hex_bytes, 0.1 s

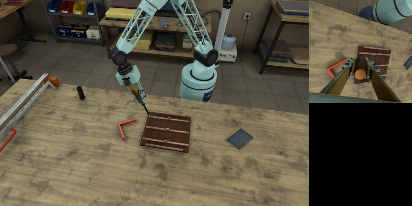R -94 939 989, 32 94 -4, 93 -33 -19, 30. Base. Camera 1120, 0 70 71, 100 0 0

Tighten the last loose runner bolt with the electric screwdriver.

800800800800800800FF7800800800
